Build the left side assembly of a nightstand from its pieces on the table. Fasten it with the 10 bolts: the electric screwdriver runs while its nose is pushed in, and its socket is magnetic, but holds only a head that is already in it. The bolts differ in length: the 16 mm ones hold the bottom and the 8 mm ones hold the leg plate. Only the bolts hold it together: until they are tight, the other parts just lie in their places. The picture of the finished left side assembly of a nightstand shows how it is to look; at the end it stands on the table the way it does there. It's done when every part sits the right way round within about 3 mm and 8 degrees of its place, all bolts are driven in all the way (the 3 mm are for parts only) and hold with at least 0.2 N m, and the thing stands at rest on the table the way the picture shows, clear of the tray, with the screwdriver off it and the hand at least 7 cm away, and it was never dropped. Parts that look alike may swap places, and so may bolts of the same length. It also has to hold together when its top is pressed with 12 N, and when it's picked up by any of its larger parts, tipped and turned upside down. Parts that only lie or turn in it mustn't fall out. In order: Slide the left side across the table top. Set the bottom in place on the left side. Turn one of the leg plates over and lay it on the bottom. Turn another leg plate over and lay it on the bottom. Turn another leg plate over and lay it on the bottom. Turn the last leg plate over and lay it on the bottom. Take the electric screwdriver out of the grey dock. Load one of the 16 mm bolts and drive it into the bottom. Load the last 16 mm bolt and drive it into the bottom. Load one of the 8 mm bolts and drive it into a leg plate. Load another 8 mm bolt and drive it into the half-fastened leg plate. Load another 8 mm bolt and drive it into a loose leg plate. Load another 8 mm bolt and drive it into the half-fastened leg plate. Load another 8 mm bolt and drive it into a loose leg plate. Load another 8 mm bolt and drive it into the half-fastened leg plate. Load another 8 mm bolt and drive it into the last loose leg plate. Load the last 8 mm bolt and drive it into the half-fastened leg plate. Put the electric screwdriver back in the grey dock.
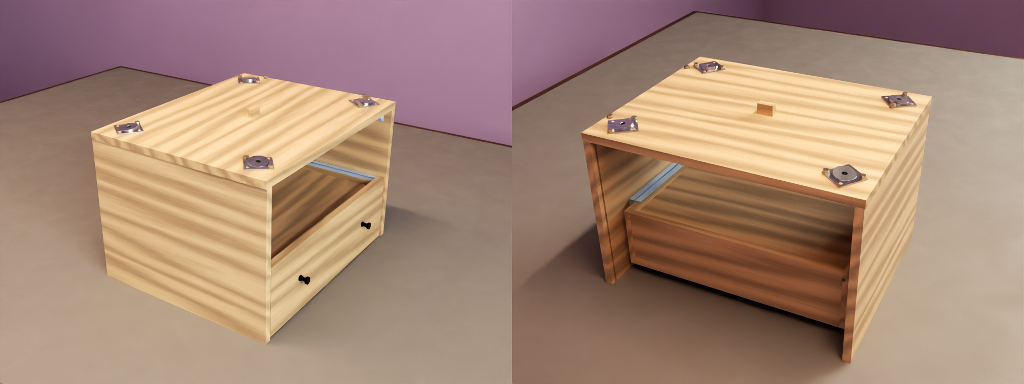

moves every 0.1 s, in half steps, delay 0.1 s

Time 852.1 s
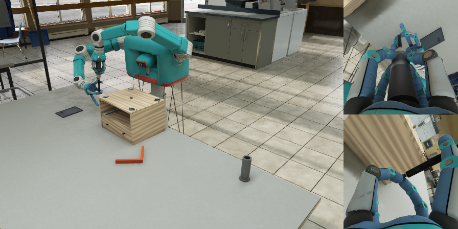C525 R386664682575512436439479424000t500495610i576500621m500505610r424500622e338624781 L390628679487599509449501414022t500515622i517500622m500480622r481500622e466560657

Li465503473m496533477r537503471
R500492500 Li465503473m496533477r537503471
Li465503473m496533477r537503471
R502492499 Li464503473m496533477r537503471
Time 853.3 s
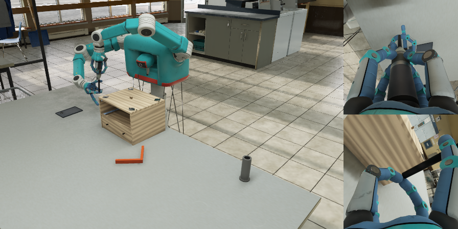C525 R386663682576512436439479424000t500495611i576500621m500506611r424500622e338624781 L390627679487599507492506400022t500515622i517500622m500480622r481500622e466557660

L502496503507422493500i464503473m496533477r537503471
Rm500495497r499500499 L502494503508424495500t499477484i464503472m496533476r537503470
Rt500503498 L501494502508430495500t499477484i464503472m496533476r537503470
Rr500500499 L499494503507440496500t499477485i464503473m496533477r537503471e496486524
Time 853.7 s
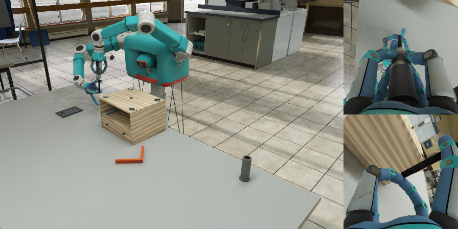C525 R386663682575512436439479424000t500496610i576500621m500504609r424500622e338623781 L391628679489599506548511413022t500515622i517500622m500480622r481500622e465554664

R502494499 L499494503505458497500t499477485i464503473m496533477r537503471
R503494501 L502494503503476498500t499477484i464503472m496533477r537503470
Lt499477484i464503472m496533476r537503470
Rr500500501 Lt499477484i464503472m496533477r537503471
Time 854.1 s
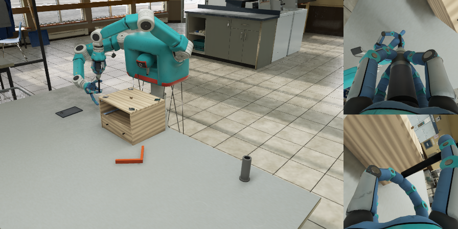C525 R386662682575512436439479424000t500496610i576500621m500504610r425500621e338623781 L390627679490599507575512434022t500515622i517500622m500480622r481500622e465552668

R501496502 Lt499477484i464503472m496533477r537503471
Lt499477484i464503472m496533477r537503471
Rr501500500 L501496502t499477485i464503473m496533477r537503471
Lt499477485i464503473m496533477r537503471
Rt500502499m500496498 Li464503473m496533477r537503471
Ri502500499m500497498r497500499 Li464503473m496533477r537503471
Rt500501499i504500498m500498499r495500498 Li464503473m496533477r537503471
Ri507500497r493500497 Li464503473m496533477r537503471
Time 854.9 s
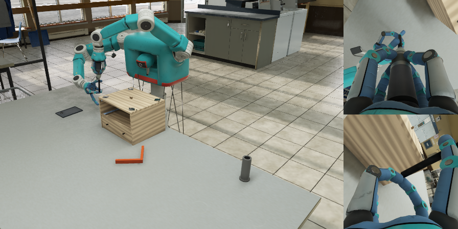C525 R386663682575512436439479424000t500496610i576500621m500504610r425500622e338623781 L390628679490599507575512435022t500515622i517500622m500480622r481500622e465552668

R501500502t500500501i508500496m500500501r493500496 Li464503473m496533477r537503471
R501504502i508500495r492500495 Lt499477484i464503472m496533476r537503470
R499514503t500501500i507500496r492500495 L501494502i464503473m496533477r537503471
R501526504i506500496m500499499r494500496 Lt499477484i464503472m496533477r537503471
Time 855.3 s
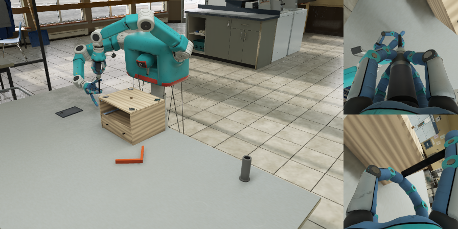C525 R386663682575512436439479424000t500495611i583500618m500504610r417500618e338624781 L391628679490599507575512435022t500515622i517500622m500480622r481500622e464552668

R503492501i504500497r496500497 L501496502t499477485i464503473m497533477r537503471
Rr497500498 Lt499477485i464503473m497533477r537503471
Ri502500499 Lt499477485i464503473m497533477r537503471
Lt499477484i464503472m497533476r537503470
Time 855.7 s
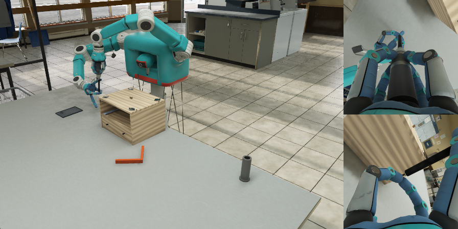C525 R386664682575513435438479424000t500495611i590500614m500505611r410500613e338624780 L390627679490599507575512435022t500515622i517500622m500480622r481500622e465552668

Rr499500499 Lt499477485i464503473m497533477r537503471
Ri501500499r498500498 Lt499477484i464503472m497533477r537503471
Ri502500498r498500499 Lt499477484i464503472m497533477r537503471
R501496502r501500500 Lt499477485i464503473m497533477r537503471
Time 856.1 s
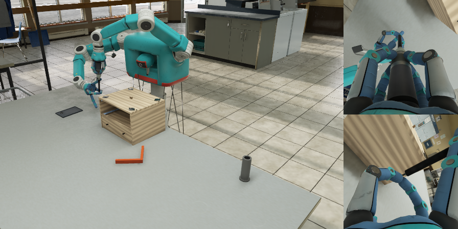C525 R386664682575512436439479424000t500495611i592500613m500505611r408500612e338624780 L390628679490599507575512435022t500515622i517500622m500480622r481500622e465552668

R501502502r501500501 Lt499477485i464503473m497533477r537503471
R499512503r500500499 Lt499477485i464503473m497533477r537503471
R498524504 Lt499477485i464503473m497533477r537503471
R499528506 Lt499477484i464503472m497533476r537503470
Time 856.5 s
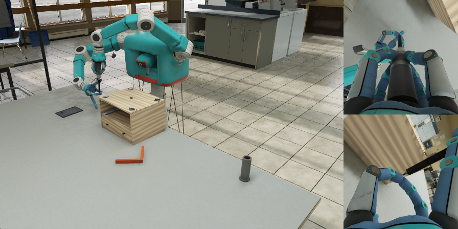C525 R386666682576512436439479424000t500495611i590500613m500505611r409500613e339625780 L391628679490599507575512435022t500515622i517500622m500480622r481500622e465552668

R499522503 Lt499477484i464503472m497533476r537503470
R499512503 Lt499477484i464503472m497533477r537503471
R501504502 Lt499477484i464503472m497533476r537503471
Lt499477485i464503473m497533477r537503471
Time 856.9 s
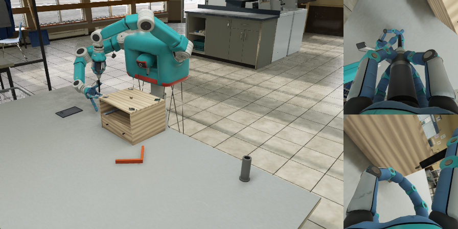C525 R385671682576512436439479424000t500495611i590500613m500505611r410500614e340628780 L390628679490599507575512435022t500515622i517500622m500480622r481500622e465552668

Lt499477485i464503473m497533477r537503471
Lt499477484i464503472m497533476r537503470
Lt499477484i464503472m497533476r537503470
Lt499477485i464503472m497533477r537503471
Lt499477484i464503472m497533476r537503471
Lt499477485i464503472m497533477r537503471
Lt499477485i464503473m497533477r537503471
Lt499477484i464503472m497533476r537503470
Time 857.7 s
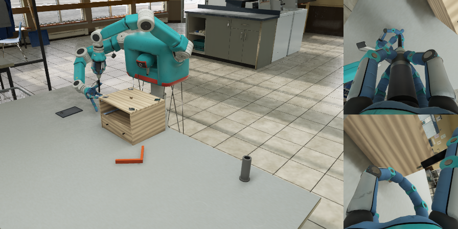C525 R386671682575512436439479424000t500495611i590500613m500505611r410500614e340629780 L390628679490599507575512435022t500515622i517500622m500480622r481500622e465552668

Lt499477484i464503472m497533476r537503470
Lt499477485i464503472m497533477r537503471
Lt499477484i464503472m497533476r537503471
Lt499477485i464503472m497533477r537503471
R501496502 Lt499477485i464503472m497533477r537503471
Lt499477485i464503472m497533477r537503471
Lt499477485i464503472m497533477r537503471
Lt499477485i464503472m497533477r537503471
Lt499477485i464503472m497533477r537503471
Lt499477485i464503472m497533477r537503471
Lt499477485i464503472m497533477r537503471
Lt499477485i464503472m497533477r537503471
Lt499477485i464503472m497533477r537503471
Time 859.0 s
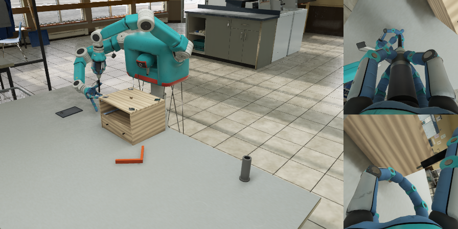C525 R386671682575512436439479424000t500495611i591500613m500505611r410500614e340629780 L390628679490599507575512435022t500515622i517500622m500480622r481500622e465552668

Lt499477485i464503472m497533477r537503471
R501496502 Lt499477485i464503472m497533477r537503471
Lt499477485i464503472m497533477r537503471
Lt499477485i464503472m497533477r537503471
Lt499477485i464503472m497533477r537503471
Lt499477485i464503472m497533477r537503471
Lt499477485i464503472m497533477r537503471
Lt499477485i464503472m497533477r537503471
Lt499477485i464503472m497533477r537503471
Lt499477485i464503472m497533477r537503471
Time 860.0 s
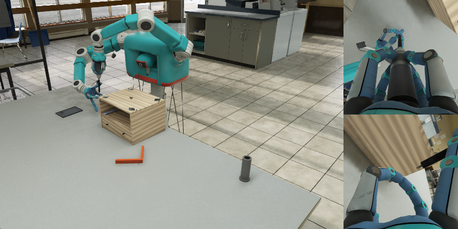C525 R385671682575512436439479424000t500495611i591500613m500505611r410500614e340629780 L390628679490599507575512435022t500515622i517500622m500480622r481500622e465552668

Lt499477485i464503472m497533477r537503471
Lt499477485i464503472m497533477r537503471
Lt499477485i464503472m497533477r537503471
Lt499477485i464503472m497533477r537503471
Lt499477485i464503472m497533477r537503471
Lt499477485i464503472m497533477r537503471
Lt499477485i464503472m497533477r537503471
Lt499477485i464503472m497533477r537503471
Lt499477485i464503472m497533477r537503471
